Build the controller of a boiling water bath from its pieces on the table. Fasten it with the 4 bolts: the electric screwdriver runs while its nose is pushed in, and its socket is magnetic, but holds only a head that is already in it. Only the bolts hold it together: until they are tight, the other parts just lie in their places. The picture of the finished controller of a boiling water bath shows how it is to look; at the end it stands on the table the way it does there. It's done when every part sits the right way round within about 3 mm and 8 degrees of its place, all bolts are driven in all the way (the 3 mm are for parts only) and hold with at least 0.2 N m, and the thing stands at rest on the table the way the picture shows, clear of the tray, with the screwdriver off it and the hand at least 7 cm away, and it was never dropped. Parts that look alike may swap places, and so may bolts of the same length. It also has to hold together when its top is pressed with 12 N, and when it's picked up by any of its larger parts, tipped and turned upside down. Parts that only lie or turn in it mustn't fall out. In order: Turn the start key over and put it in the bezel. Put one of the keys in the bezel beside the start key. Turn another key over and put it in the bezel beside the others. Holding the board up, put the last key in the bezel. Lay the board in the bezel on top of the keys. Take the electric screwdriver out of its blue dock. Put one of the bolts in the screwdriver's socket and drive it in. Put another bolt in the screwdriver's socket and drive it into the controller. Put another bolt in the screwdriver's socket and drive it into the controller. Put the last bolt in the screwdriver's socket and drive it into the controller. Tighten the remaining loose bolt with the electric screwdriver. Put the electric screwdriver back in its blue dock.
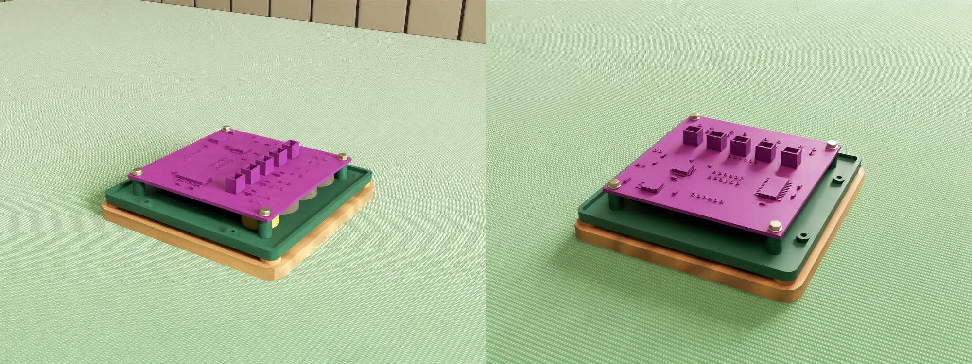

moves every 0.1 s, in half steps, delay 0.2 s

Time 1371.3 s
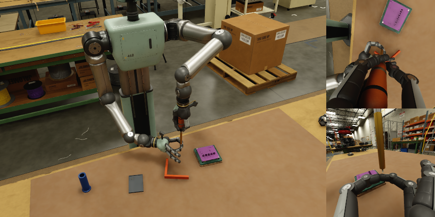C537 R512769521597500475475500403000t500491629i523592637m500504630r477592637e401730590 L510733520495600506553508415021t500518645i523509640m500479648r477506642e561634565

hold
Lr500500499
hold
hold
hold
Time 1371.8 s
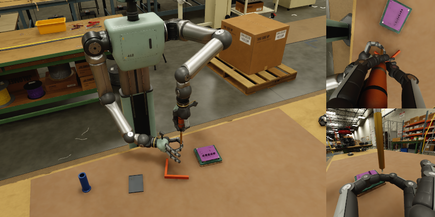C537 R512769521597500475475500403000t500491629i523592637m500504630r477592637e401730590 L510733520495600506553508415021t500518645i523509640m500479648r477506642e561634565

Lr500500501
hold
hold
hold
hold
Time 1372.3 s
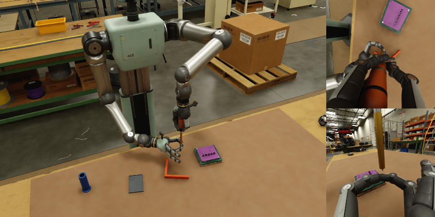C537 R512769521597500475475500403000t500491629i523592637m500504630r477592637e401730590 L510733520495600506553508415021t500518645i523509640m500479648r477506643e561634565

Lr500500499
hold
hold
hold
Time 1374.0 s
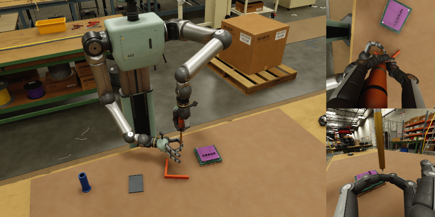C537 R512769521597500475475500403000t500491629i523592637m500504630r477592637e401730590 L510733520495600506553508415021t500518645i523509640m500479648r477506642e561634565

hold
hold
Lr500500499
hold
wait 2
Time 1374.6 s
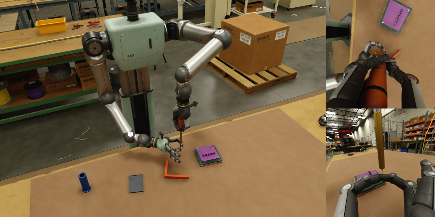C537 R512769521597500475475500403000t500491629i523592637m500504630r477592637e401730590 L510733520495600506553508415021t500518645i523509640m500479648r477506643e561634565

hold
Lr500500501
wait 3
R488498505 L504492502
R473498509 L512484501r500500499e503482506
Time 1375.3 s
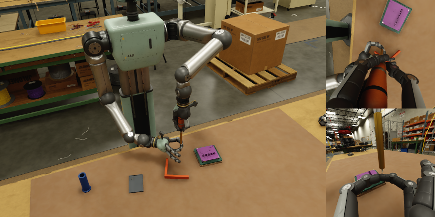C537 R512769521597500475475500403000t500491629i523592637m500504630r477592637e401730590 L510733520495600506553508415021t500518645i523509640m500479648r477506643e561634565

R457494511500498502500t500500499i500502499m500499499r500502499 L532490497
R450486507501494506500t500498500i500506496m500503500r500505497 L553510492
R443472494504486518500t500496500i500509493m500507500r500509494 L575526490
R439452476505474532500t500496501i500508494m500507501r500508494 L585532485e522510518
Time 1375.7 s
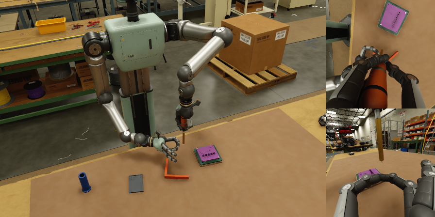C537 R505769523597501476476500403000t500491628i523594636m500504630r477594636e397731593 L515732519495600506553507415021t500518645i523509640m500479648r477506642e563632566

R434438467504466540500 L581534485r500500501
R431430461503462544500 L567538489
R431436461499460546500i500501499m500501500 L548538495
R427442458493458551500e454434330 L532534499
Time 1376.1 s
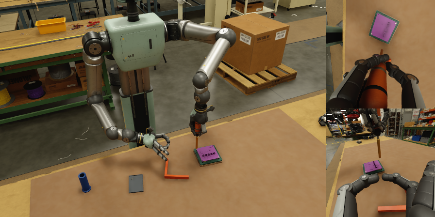C537 R494760519597522492492500400005t500488629i523602630m500510631r477602630e383730586 L531738516495600506553508415021t500518645i523509640m500479648r477506642e567634570

R425458458489456551500e454406318 L518534500
R425478460487456552500e466388329 L510536501r500500499
R428502463483458550500e486388355 L504538504
R430522463479458550500e505392379 L500538504
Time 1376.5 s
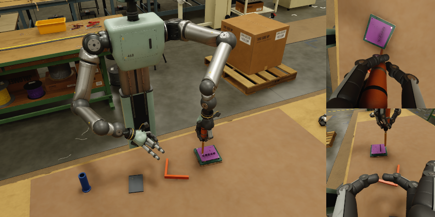C537 R477750510578559520526498404006t500487629i523601630m500511631r477603629e372717553 L540748515495600506553508415021t500518645i523509640m500479648r477506643e569639571

R434540469477458547500e520406405 L500534504
R440554468474460543500e528422427 L500526504r500500501
R442564470470462539500e530434444 L500516504
R443570472468462536500e528446457
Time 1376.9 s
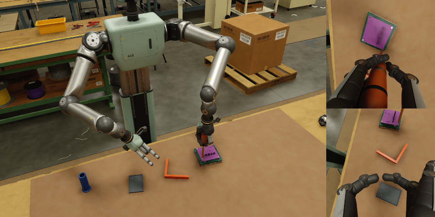C537 R461757502544586528556499417006t500487629i523601630m500511631r477603629e371694527 L540757515495600506553508415021t500518645i523509640m500479648r477506642e567644569

R443572474465462534500e527454467
R445574478465464532500e526474479 Lr500500499
R456568483468470524500
R469558489477478514500
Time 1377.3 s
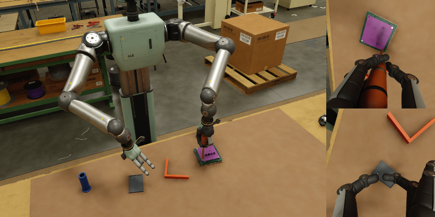C537 R448773495513598513577498436006t500487629i523601630m500511631r477603629e375682517 L540758515495600506553508415021t500518645i523509640m500479648r477506643e567646569

R481552494487488509500
R488554497494496505500 L498496502r500500501
R492548501
R498536504
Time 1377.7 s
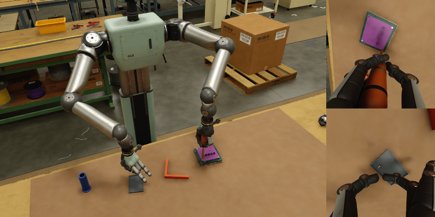C537 R442786492502600501585499448006t500487629i523601630m500511631r477603629e378684517 L540758515495600506553507415021t500518645i523509640m500479648r477506642e567646569

R500520504
hold
Lr500500499
hold
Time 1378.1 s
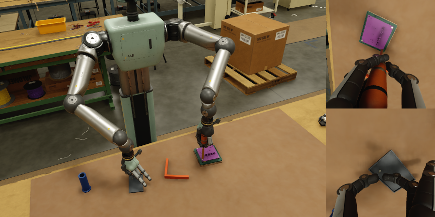C537 R442794492501600500585499448006t500487629i523601630m500511631r477603629e380687519 L540758515495600506553507415021t500518645i523509640m500479648r477506643e567646569

hold
hold
R500498502
Lr500500501
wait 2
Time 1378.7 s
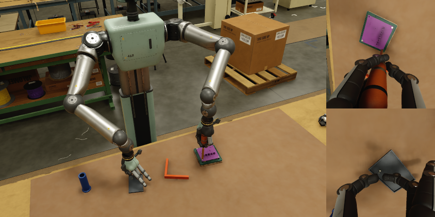C537 R442794492502600500585499448006t500487629i523601630m500511631r477603629e380687519 L540758515495600506553508415021t500518645i523509640m500479648r477506642e567646569

hold
hold
Lr500500499
hold
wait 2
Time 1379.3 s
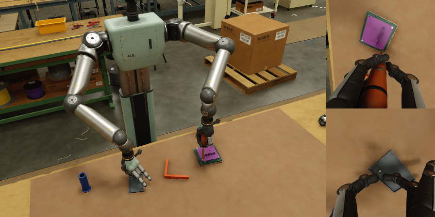C537 R442794492502600500585499448006t500487629i523601630m500511631r477603629e380687519 L540758515495600506553508415021t500518645i523509640m500479648r477506643e567646569

hold
Lr500500501
hold
hold
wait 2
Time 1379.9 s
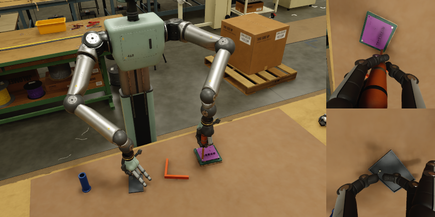C537 R442794492502600500585499448006t500487629i523601630m500511631r477603629e380687519 L540758515495600506553508415021t500518645i523509640m500479648r477506642e567646569

Lr500500499
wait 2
L500500502
L500502502
Lr500500501
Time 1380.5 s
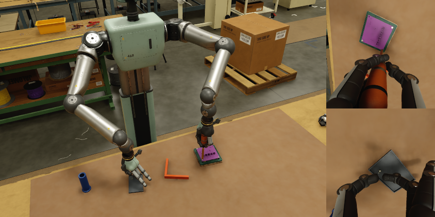C537 R442794492502600500585499448006t500487629i523601630m500511631r477603629e380687519 L540758515495600506553508415021t500518645i523509640m500479648r477506642e567646569

L500498502
hold
hold
hold
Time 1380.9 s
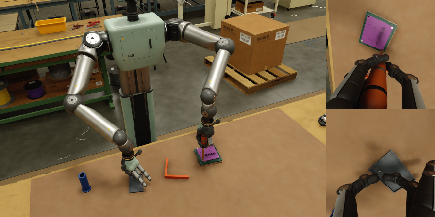C537 R442794492502600500585499448006t500487629i523601630m500511631r477603629e380687519 L540759515495600506553507415021t500518645i523509640m500479648r477506643e567646569

Lr500500499
hold
hold
hold
Lr500500501
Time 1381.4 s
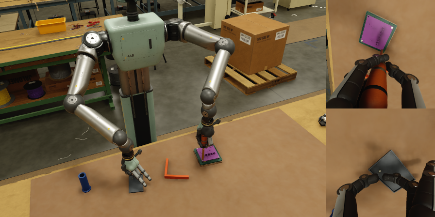C537 R442794492502600500585499448006t500487629i523601630m500511631r477603629e380687519 L540759515495600506553507415021t500518645i523509640m500479648r477506642e567646569

hold
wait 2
Lr500500499
hold
hold
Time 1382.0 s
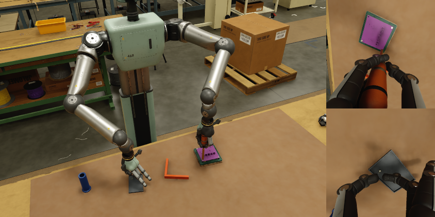C537 R442794492502600500585499448006t500487629i523601630m500511631r477603629e380687519 L540759515495600506553508415021t500518645i523509640m500479648r477506643e567646569

hold
Lr500500501
hold
hold
hold
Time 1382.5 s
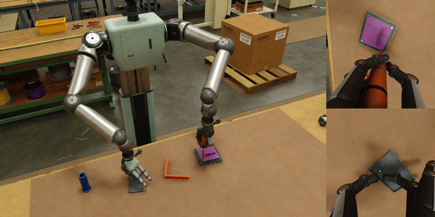C537 R442794492502600500585499448006t500487629i523601630m500511631r477603629e380687519 L540759515495600506553507415021t500518645i523509640m500479648r477506642e567646569

Lr500500499
hold
hold
hold
L498500502r500500501
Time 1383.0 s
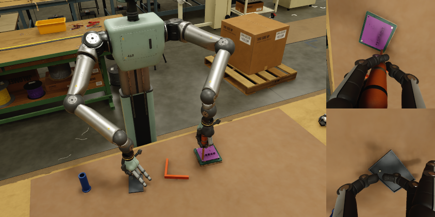C537 R442794492502600500585499448006t500487629i523601630m500511631r477603629e380687519 L540759515495600506553507415021t500518645i523509640m500479648r477506642e567646569

hold
L500500502
hold
L500500502r500500499
hold
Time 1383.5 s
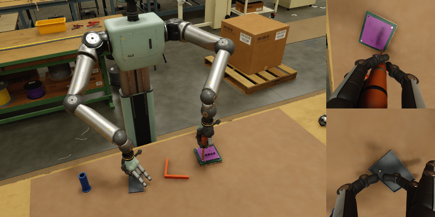C537 R442794492502600500585499448006t500487629i523601630m500511631r477603629e380687519 L540760515495600506553507415021t500518645i523509640m500479648r477506643e567646569

L498500502
L498502502
L500496502r500500501
hold
L500498502
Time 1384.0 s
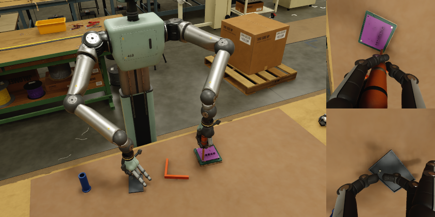C537 R442793492502600500585499448006t500487629i523601630m500511631r477603629e380687519 L540760515495600506553507415021t500518645i523509640m500479648r477506642e567647569

hold
hold
Lr500500499
hold
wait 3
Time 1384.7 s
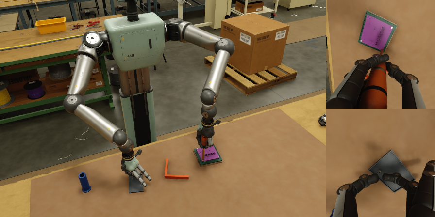C537 R442794492502600500585499448006t500487629i523601630m500511631r477603629e380687519 L540760515495600506553507415022t500518645i523509640m500479648r477506642e567647569

hold
hold
Lr500500501
hold
hold
hold
hold
Lr500500499
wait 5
Lr500500501
L498494504
L498492502
hold
L498494502
Lr500500499
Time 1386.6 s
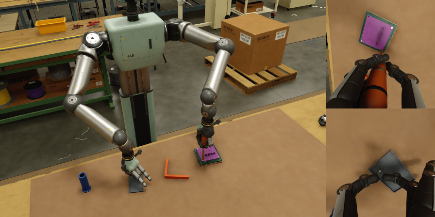C537 R442794492502600500585499448006t500487629i523601630m500511631r477603629e380687519 L540760515495600506553508415022t500518645i523509640m500479648r477506643e567646569

L500496502
hold
hold
hold
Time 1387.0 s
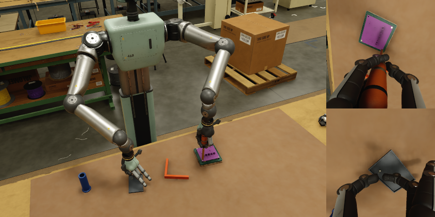C537 R442794492502600500585499448006t500487629i523601630m500511631r477603629e380687519 L540759515495600506553507415022t500518645i523509640m500479648r477506642e567646569

Lr500500501
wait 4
Lr500500499
hold
hold
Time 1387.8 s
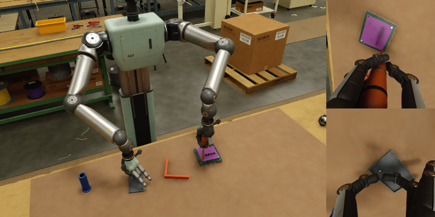C537 R442794492502600500585499448006t500487629i523601630m500511631r477603629e380687519 L540759515495600506553507415022t500518645i523509640m500479648r477506643e567646569

hold
hold
Lr500500501
hold
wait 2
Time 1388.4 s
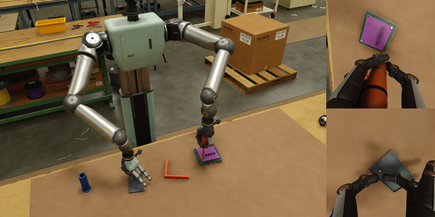C537 R442794492502600500585499448006t500487629i523601630m500511631r477603629e380687519 L540759515495600506553507415022t500518645i523509640m500479648r477506642e567646569

Lr500500499
hold
hold
hold
L498496504r500500501
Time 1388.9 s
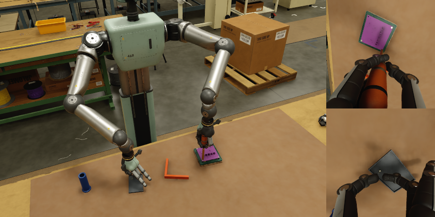C537 R442794492502600500585499448006t500487629i523601630m500511631r477603629e380687519 L540759515495600506553507415022t500518645i523509640m500479648r477506642e567646569

L499498506
hold
L498500504
Lr500500499
L500500502
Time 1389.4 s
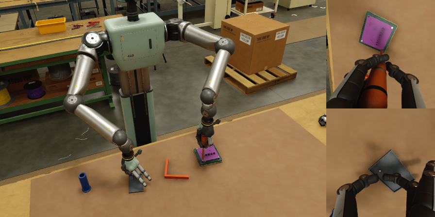C537 R442794492502600500585499448006t500487629i523601630m500511631r477603629e380687519 L540759515495600506553507415022t500518645i523509640m500479648r477506643e567646569

hold
hold
L498498504r500500501
L498500504
